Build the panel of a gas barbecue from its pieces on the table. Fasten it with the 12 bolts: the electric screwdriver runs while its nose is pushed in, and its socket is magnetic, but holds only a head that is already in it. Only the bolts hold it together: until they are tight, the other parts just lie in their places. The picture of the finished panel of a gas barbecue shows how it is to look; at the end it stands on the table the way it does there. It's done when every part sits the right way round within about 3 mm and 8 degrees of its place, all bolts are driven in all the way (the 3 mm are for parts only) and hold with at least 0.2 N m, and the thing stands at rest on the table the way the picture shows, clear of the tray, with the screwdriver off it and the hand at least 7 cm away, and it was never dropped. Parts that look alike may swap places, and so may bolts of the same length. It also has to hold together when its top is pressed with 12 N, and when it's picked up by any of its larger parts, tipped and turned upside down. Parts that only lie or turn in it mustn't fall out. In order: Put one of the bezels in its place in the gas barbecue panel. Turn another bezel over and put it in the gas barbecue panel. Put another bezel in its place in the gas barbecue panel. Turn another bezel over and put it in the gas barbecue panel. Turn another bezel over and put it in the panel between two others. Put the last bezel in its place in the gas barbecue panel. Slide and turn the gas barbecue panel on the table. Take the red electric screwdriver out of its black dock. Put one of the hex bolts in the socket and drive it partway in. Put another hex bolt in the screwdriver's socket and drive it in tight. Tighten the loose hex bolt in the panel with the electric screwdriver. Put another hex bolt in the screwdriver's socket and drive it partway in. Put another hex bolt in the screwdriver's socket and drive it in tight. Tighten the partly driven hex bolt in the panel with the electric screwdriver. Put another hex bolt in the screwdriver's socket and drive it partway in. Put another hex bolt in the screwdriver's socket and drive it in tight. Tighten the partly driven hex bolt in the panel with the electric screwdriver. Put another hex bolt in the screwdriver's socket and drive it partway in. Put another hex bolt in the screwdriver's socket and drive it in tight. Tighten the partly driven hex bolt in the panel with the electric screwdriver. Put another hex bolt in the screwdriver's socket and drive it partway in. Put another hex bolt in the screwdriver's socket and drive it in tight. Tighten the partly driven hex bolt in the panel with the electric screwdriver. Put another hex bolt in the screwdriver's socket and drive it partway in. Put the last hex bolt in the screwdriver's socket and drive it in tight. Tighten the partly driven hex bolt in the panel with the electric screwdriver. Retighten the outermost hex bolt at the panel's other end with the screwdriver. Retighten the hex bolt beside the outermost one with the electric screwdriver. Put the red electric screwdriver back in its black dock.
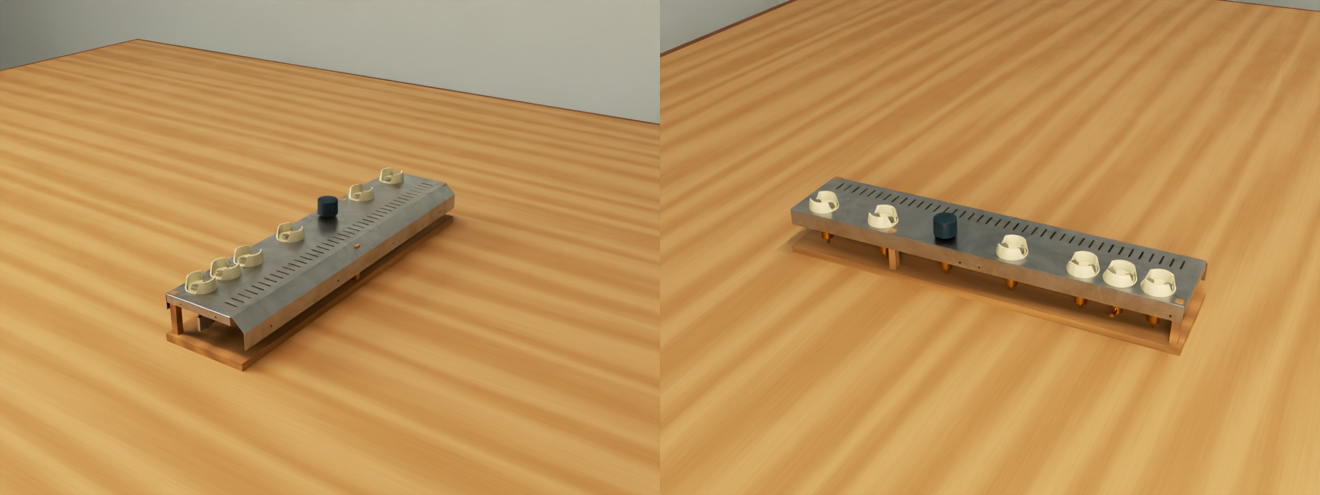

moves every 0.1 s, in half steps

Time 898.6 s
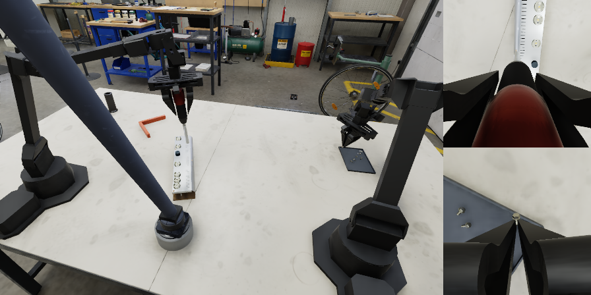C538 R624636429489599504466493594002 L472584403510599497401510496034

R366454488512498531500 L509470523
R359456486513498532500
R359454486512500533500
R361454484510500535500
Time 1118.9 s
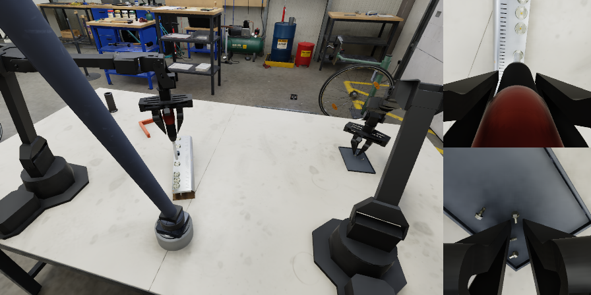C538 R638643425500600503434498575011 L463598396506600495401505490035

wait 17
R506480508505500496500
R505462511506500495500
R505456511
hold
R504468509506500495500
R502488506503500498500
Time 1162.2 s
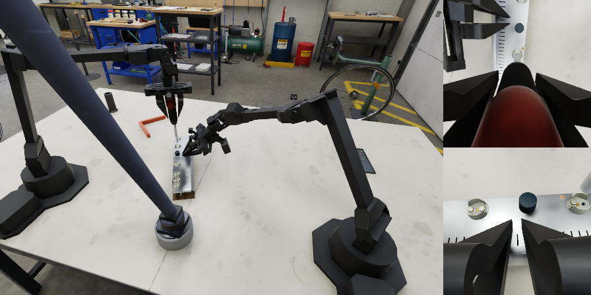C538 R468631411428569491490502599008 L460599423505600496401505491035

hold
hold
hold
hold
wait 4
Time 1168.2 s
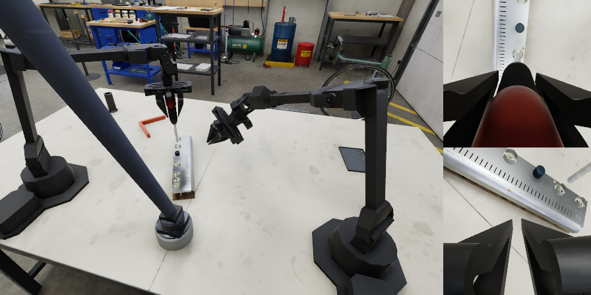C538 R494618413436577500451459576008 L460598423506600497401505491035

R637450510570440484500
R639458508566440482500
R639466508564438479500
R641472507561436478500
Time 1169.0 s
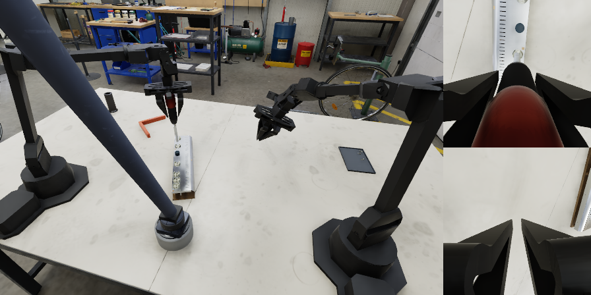C538 R535616415452587511412453492008 L460598423506600497401505491035

R643488510546428472500
R645488509543428471500
R643488508538426470500
R644490505535426470500
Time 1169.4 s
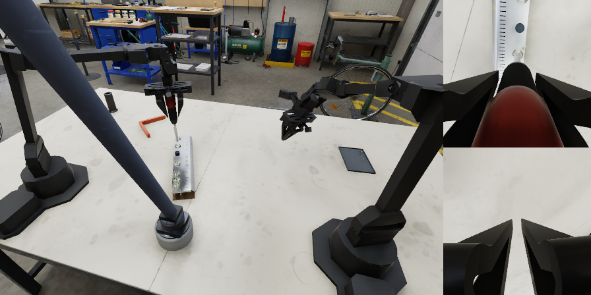C538 R560617416463592513422477442008 L460598423506600497401505491035

R643492503532424469500
R642494506528424470500
R643500510523424471500
R641502512519424472500
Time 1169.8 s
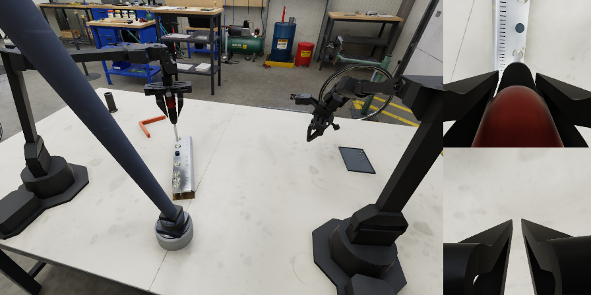C538 R583619416473596511454498411008 L460598423506600497401505491035

R641508512517424473500
R639512508513426473500
R638518507511426475500
R638522507508426477500
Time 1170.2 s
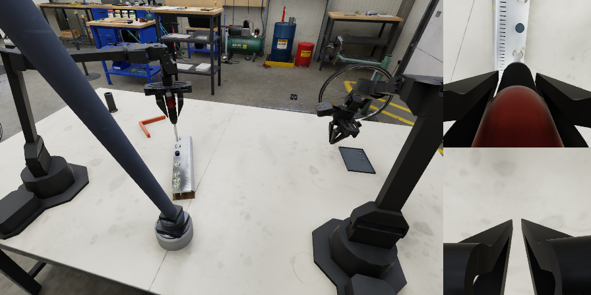C538 R605623416483598508498508400008 L460598423506600497401505491035

R636528508505426479500
R636532508503428480500
R632538509500432483500
R617542509500440483500
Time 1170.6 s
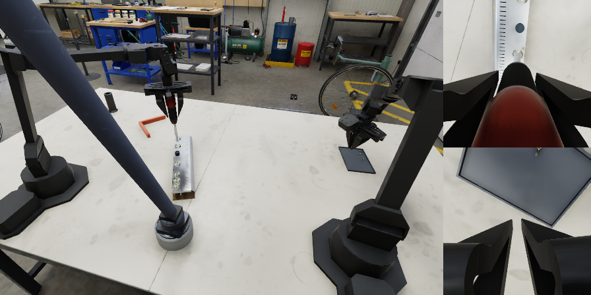C538 R625630416490599502540506408008 L460598423506600497401505491035

R601544511499450486500
R578540513502462489500
R561532513501472492500
R540522511
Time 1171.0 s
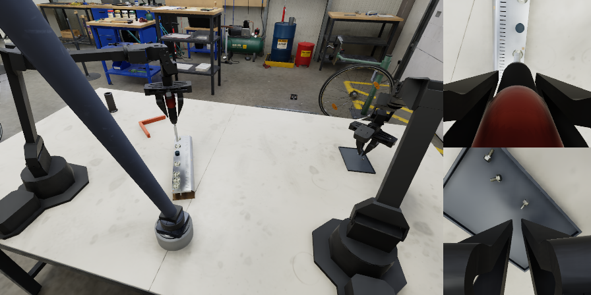C538 R637638416494600499559502419008 L460598423506600497401506491035

R523514511504492495500
hold
hold
hold
hold
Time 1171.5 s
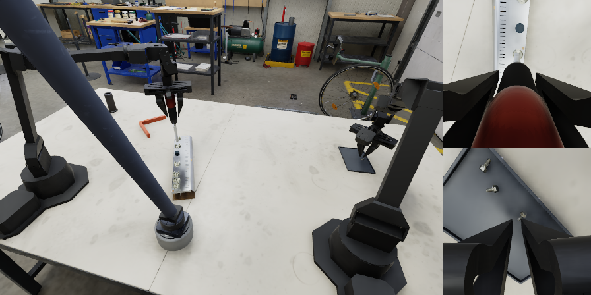C538 R638640417496600499560502420008 L460598423506600497401506491035

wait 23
R505488506
R504474509505500496500
R505458511506500495500
R505444511
R505432511509500496500
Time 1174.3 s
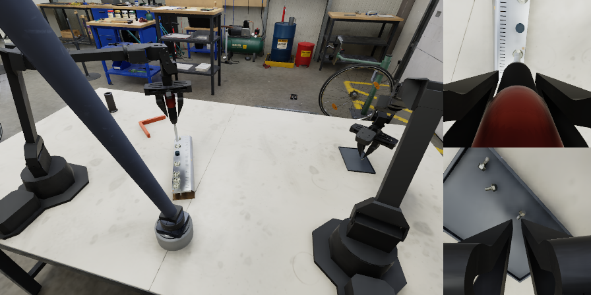C538 R638639416495600498560502420008 L460598423506600497401506491035

R505428511
R505436511
R505448511
hold
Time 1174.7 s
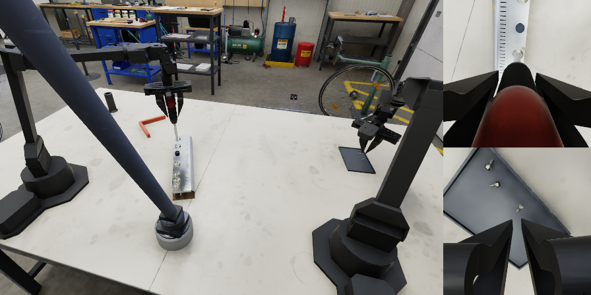C538 R638634416496600499560502420008 L460598423506600497401506491035

hold
hold
hold
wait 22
R504472509508504497500
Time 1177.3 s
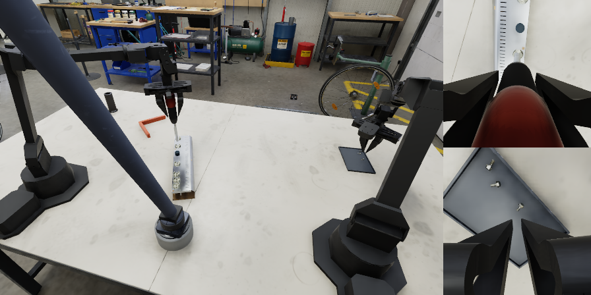C538 R638633416496600499560502420008 L460598423506600497401506491035

R504478505506512498500
R502482503504526499500
R502484503504538499500
R502492503502550499500
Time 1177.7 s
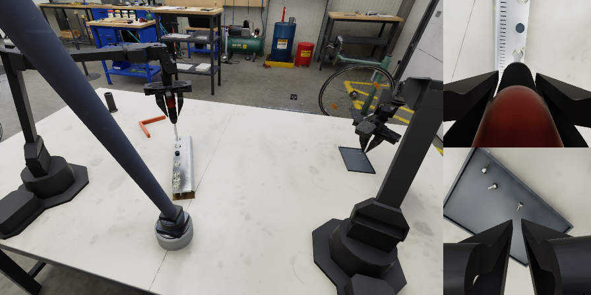C538 R638633416495600499548502412008 L460598423506600497401506491035

R501502502500558500500
R500510503498562501500
R500518503498558501500
R501522502500546500500
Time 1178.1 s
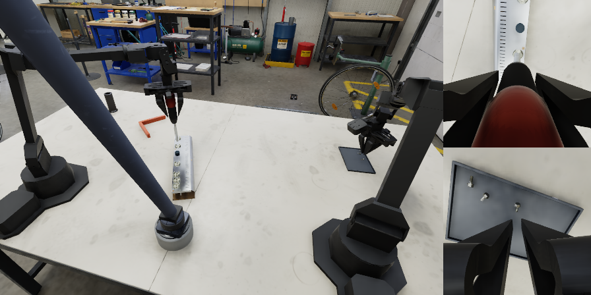C538 R638635416494600499516500401008 L460598423506600497401506491035

R502520503500534500500
R501518502503522500500
R501516502
hold
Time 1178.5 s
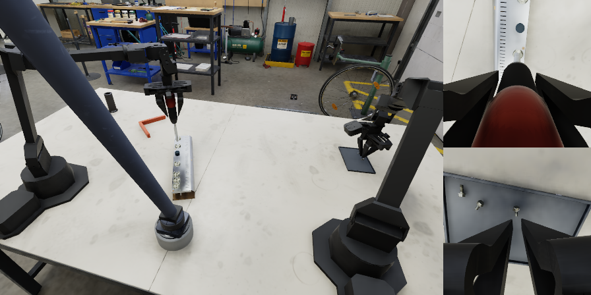C538 R637639416494600500504501400008 L460598423506600497401506491035

R503504500
hold
R501498502
hold
hold
hold
R501496502
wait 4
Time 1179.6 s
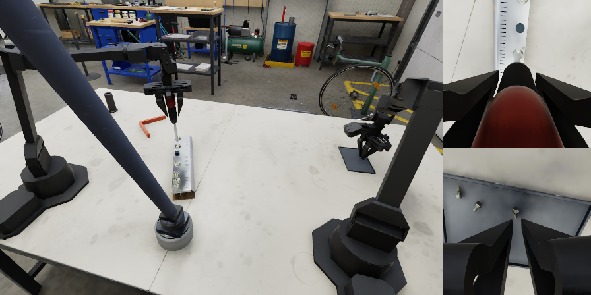C538 R638640416494600500504501400008 L460598423506600497401506491035

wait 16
R501498502502502499500
R500506503502504499500
R498512504499506498500
R498516504499508498500
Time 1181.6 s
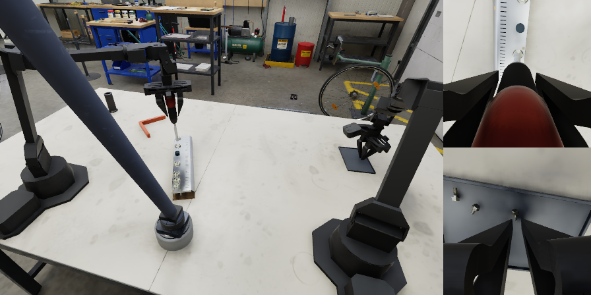C538 R637641416494600500501500400008 L460598423506600497401506491035

R499516506
R499512506
R501508504502502499500
hold
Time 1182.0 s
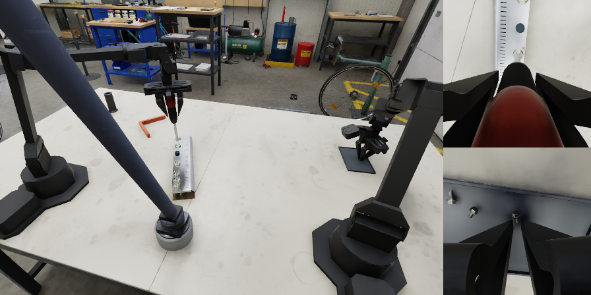C538 R637643416495600500499500400007 L460598423506600497401506491035

hold
hold
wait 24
R500502503
R504488505503498498500
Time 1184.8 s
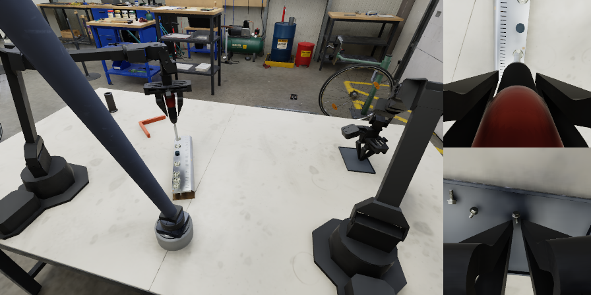C538 R637643417495600500499500400007 L460598423506600497401506491035

R505472506508498497500
R506468505
hold
R505480504504500499500
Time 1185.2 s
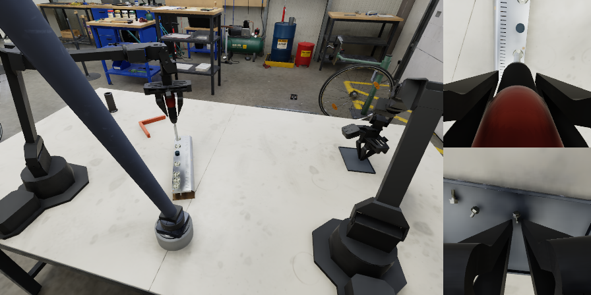C538 R638642417495600500500500400008 L460598423506600497401506491035

R503498500502500499500
R501502502500500500500
R501504502
R501504502
